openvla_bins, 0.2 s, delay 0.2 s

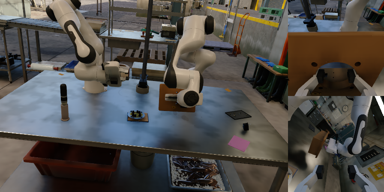R -97 -115 1276, 100 5 -3, 0 -49 -87, 48. L 217 12 1313, 2 1 100, 100 5 -2, 46. Camera 1460, 9 -91 -40

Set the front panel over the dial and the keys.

141 136 128 111 127 129 154 116 119 125 136 93 111 156
